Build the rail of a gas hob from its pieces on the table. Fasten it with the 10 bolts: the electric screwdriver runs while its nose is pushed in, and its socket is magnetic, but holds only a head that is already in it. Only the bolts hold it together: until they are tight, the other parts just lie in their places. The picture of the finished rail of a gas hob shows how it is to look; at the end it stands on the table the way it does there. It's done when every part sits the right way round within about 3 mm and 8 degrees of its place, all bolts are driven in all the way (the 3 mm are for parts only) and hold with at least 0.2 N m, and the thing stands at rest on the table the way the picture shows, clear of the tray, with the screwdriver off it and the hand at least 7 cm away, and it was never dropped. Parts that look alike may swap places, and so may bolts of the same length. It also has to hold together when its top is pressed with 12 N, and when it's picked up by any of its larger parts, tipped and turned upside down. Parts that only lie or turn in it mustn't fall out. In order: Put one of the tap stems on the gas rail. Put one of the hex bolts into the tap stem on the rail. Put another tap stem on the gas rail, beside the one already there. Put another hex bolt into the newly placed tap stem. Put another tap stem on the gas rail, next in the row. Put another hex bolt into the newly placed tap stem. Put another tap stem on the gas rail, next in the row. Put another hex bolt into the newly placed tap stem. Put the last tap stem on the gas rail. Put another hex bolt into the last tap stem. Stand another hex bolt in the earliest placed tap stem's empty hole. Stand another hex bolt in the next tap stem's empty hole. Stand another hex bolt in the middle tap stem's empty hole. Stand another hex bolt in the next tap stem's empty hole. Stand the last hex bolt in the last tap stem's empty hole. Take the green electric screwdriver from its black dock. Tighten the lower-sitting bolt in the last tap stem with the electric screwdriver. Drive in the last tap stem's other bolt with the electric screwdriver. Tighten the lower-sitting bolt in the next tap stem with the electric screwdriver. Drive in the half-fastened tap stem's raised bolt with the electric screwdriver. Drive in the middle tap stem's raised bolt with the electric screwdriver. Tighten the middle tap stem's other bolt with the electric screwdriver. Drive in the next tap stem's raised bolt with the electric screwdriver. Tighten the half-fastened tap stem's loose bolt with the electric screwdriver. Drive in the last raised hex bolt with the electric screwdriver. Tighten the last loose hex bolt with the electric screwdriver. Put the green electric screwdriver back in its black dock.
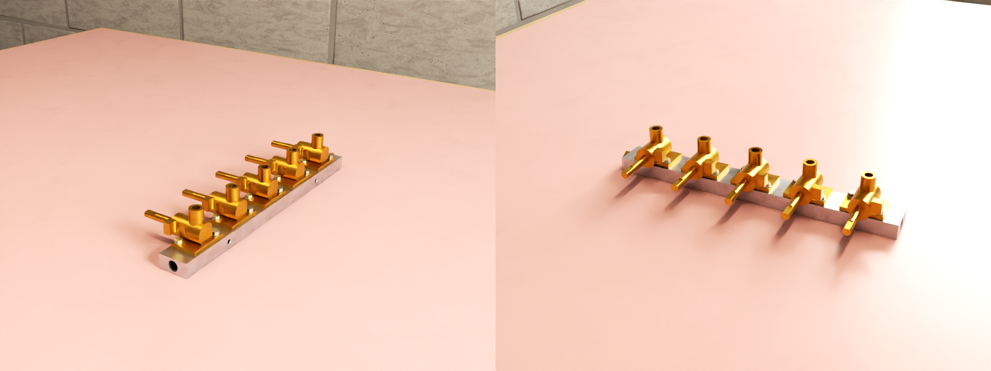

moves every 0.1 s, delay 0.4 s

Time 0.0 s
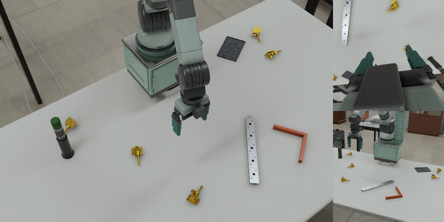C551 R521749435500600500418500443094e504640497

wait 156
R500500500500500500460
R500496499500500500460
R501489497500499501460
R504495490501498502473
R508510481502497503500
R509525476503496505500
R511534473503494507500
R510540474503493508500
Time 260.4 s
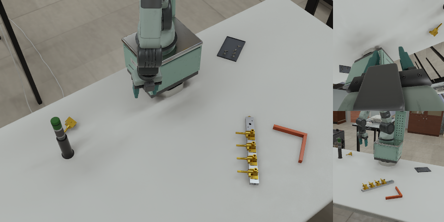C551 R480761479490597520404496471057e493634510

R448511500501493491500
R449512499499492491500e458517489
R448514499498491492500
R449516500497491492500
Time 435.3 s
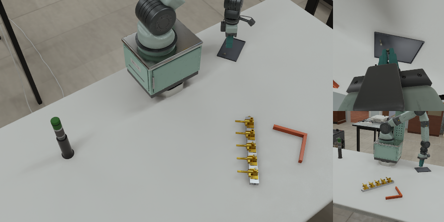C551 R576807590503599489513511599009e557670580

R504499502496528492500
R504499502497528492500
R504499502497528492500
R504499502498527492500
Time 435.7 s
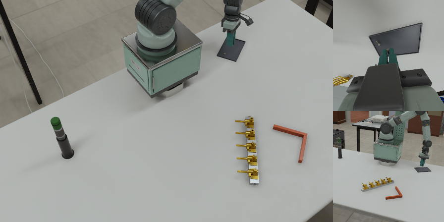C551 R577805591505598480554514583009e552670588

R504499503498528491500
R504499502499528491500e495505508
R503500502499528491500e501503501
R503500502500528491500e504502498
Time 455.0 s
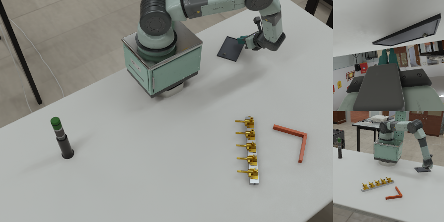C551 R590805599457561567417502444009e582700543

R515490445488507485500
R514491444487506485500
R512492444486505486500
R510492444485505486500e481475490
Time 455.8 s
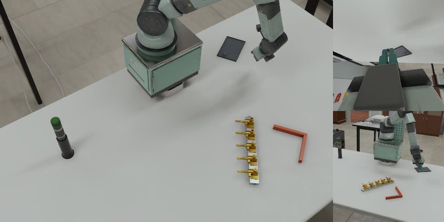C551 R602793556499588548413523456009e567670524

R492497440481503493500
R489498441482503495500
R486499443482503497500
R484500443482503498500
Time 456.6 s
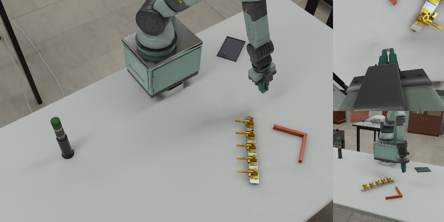C551 R599790505525597497415521452009e555658515

R480511456490504504500
R485514469493503504500
R492515484496502503500
R497513494
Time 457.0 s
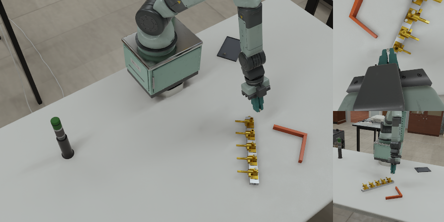C551 R590792481523594474412509454009e554659511

R499507499
hold
hold
hold
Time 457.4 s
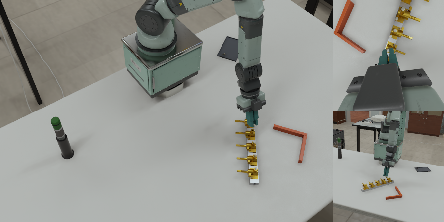C551 R585797469517592465410501457009e558665508

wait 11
R500501500
R500502500
R500503500
R500504500
R500505501
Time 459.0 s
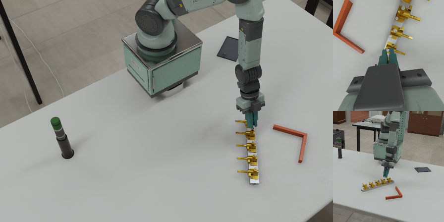C551 R584799469517592465410501457009e558666507

R500504501
R500502500
R500501499
R500502500
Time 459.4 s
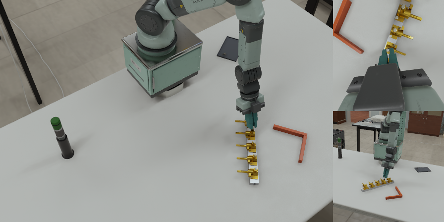C551 R584800469517592465410501457009e559667506

R500503500
R500503500
R500502500
R500502500
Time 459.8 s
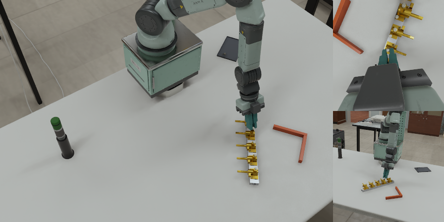C551 R584801469517592465410501457009e559668505

R500503500
hold
R500501500
hold
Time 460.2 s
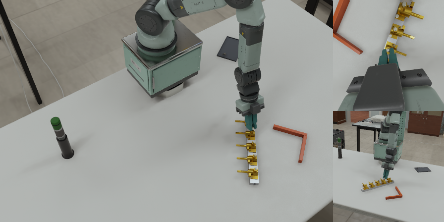C551 R584802469517592465410501457009e560669504

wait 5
R500500500500499500514
R500500500500499500504
hold
R499497501
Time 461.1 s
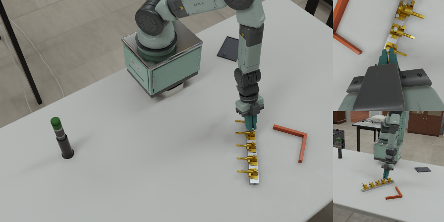C551 R584803469517592465410501457009e560670504

R499493503
R498489504
R498487505500500501526
R498487504
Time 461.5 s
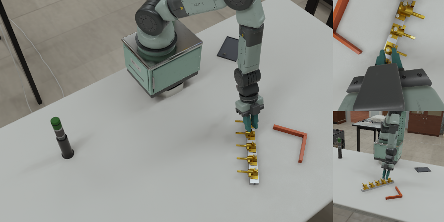C551 R584803469518592466410501456014e560670503

R498491504
R499495502
hold
hold
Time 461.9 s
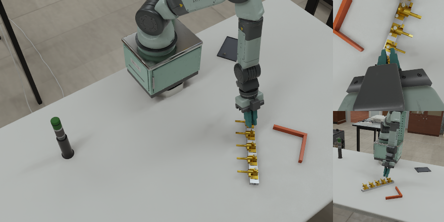C551 R584798471517592466410500456013e558666507

R500500500
hold
hold
hold
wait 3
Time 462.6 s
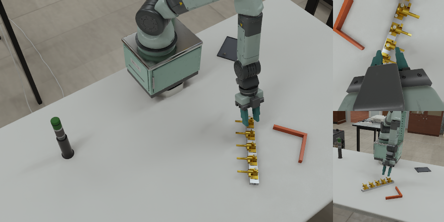C551 R583796472517592466410500456039e558664509

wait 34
R500499500
R501495503500500499500
R503489508501499498500
R506486519504496499500
R509486532508494500500
R513489545511491502500
R514493553514488503500
R513496557516487505500
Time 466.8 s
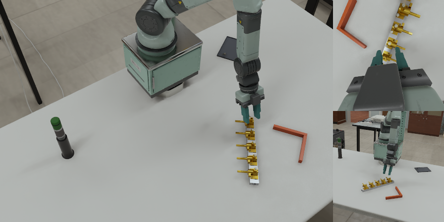C551 R584793474519592467411502455039e556661510

R510498557516487507500
R508500558515486509500e511503526
R505502557515486511500
R503503557515485513500
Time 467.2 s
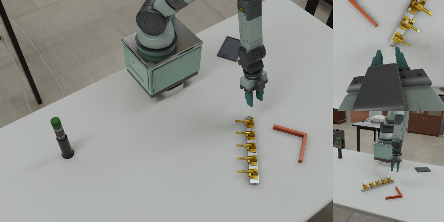C551 R589789494519597486418508443039e554656517

R500504554514485514500
R495505553513484515500
R492505551511484516500
R489506550510484517500
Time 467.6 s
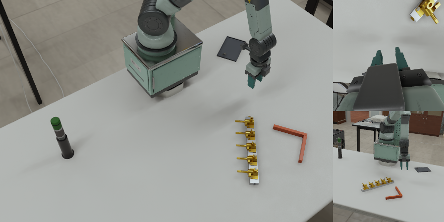C551 R592789519504599511430511430039e557657528

R486507550509483518500
R483508547507482518500
R482509545505482519500e517531531
R480510543504482519500
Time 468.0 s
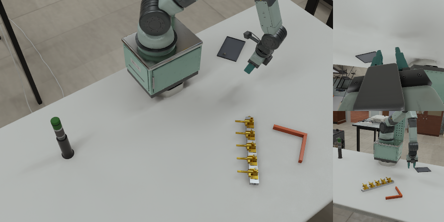C551 R589791542477594526446510416039e564663536

R478510543502481518500
R478512540501481516500
R477515540500481516500
R481517533499484513500
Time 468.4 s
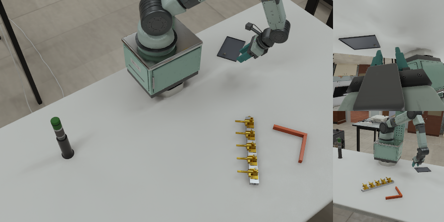C551 R582795562445580524468506406039e572675548

R486517526499488509500
R491515516499493506500
R495512507499496504500
R498508503
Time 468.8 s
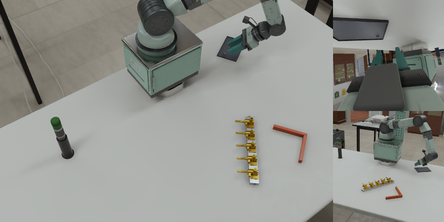C551 R572800579423564505494502400039e576691563

R500503501
hold
hold
hold
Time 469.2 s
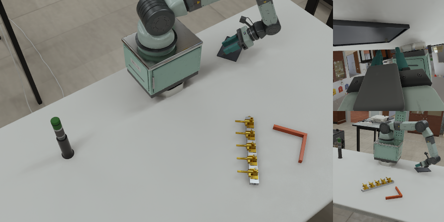C551 R568806585418557496505500400039e577702571

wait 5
R500500500500500500475
R500502500
R500504500
R500506499
R501506499e500506503
R501506499
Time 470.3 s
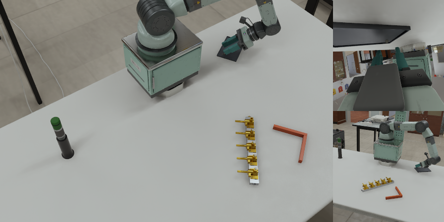C551 R569806585418557496504500400039e577703571

R500506500
R500506500
R500505500
R500504500
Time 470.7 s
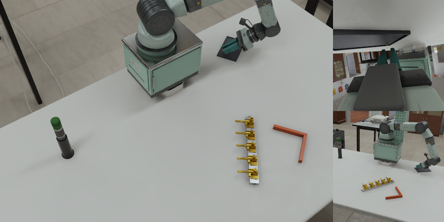C551 R569809585418557496504500400014e577705572

R500504500
R500503500
R500503500
R500503500
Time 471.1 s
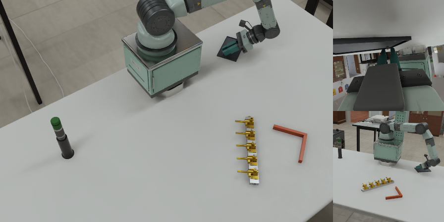C551 R569811585418557496504500400014e577707572

hold
R500500500
hold
hold
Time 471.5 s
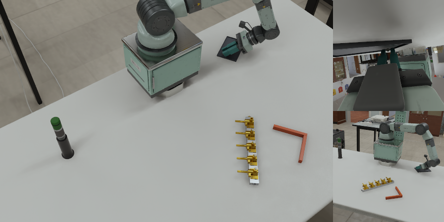C551 R569812585418557496504500400014e577709572

hold
hold
hold
hold
R500500500500500500487
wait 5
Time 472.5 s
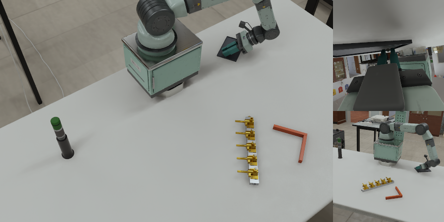C551 R569812585418557496504500400014e577709572

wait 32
R500496500
R500488500
R502480495501503498500
R507474488502508494500
R513474480503514490500
R518477472504519487500
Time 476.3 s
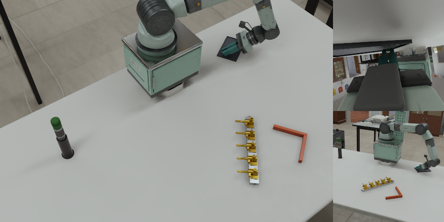C551 R569812585418557496504500400009e577708572

R520482466503521485500
R520486463502521483500
R520489462500521482500
R521491459498521482500e484466467
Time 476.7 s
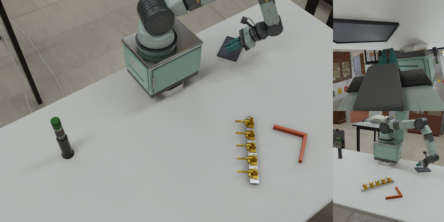C551 R572802580424564507493503400009e577694565

R518492460495520482500
R516493458493519482500
R515493455491519482500
R513494453489518482500
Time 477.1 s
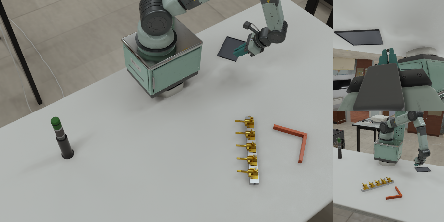C551 R581795565448580530464512407009e573677546

R509496451487517483500
R506497448486517485500
R503498447484516487500
R500499447483515489500
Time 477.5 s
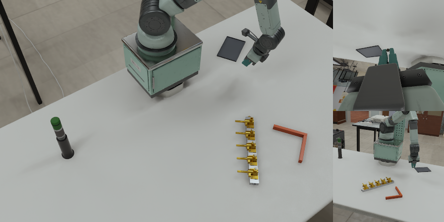C551 R588792547481592533442516420009e565665535

R497500446482514490500
R494501444481514492500
R492503445481513495500
R491505445482513497500
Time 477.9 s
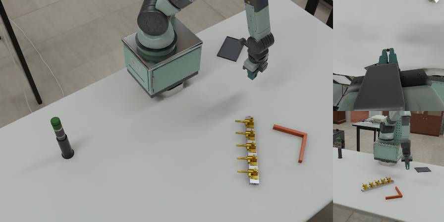C551 R591791525509599515428517433009e557657525

R491509451485511498500e508513486
R492514462489508500500
R494515476493505501500
R497513490496502502500
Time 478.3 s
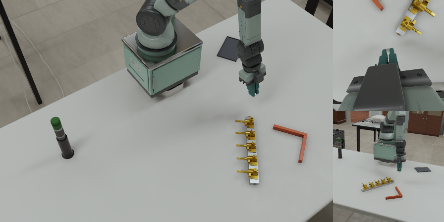C551 R589791501521597485417509446009e554657518

R499510497
hold
hold
hold
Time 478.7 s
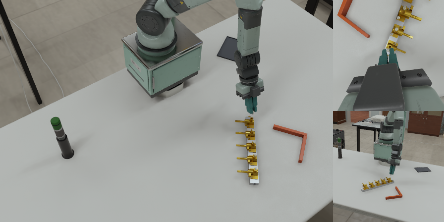C551 R586796484519592466410502456009e558663513

hold
hold
hold
hold
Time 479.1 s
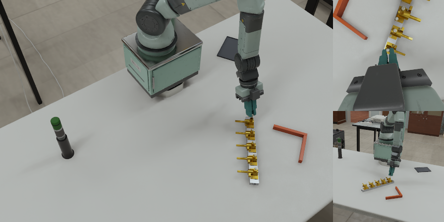C551 R585799483517592465410500456009e560665513

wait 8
R500501500
R501502500
R501504501
R500504501
R500503500
hold
R500502500
R500503500
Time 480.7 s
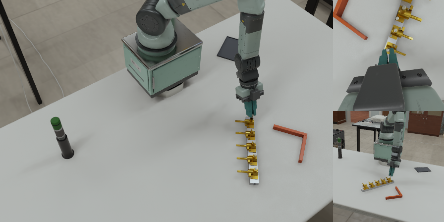C551 R586800483517592465410500456009e561666513

R500503500
R500502500
R500502500
R501502500
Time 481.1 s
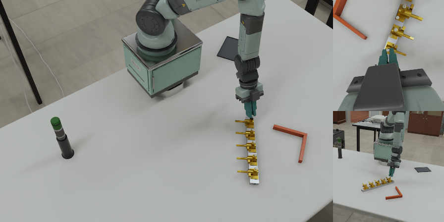C551 R586801483517592465410500456009e561667512

R501502500
R500502500
hold
hold
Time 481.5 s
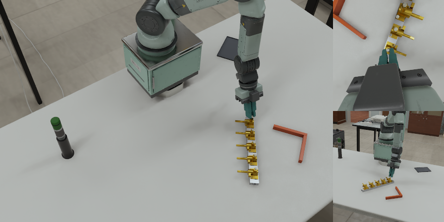C551 R586802484517592465410500456009e562668511

hold
hold
hold
hold
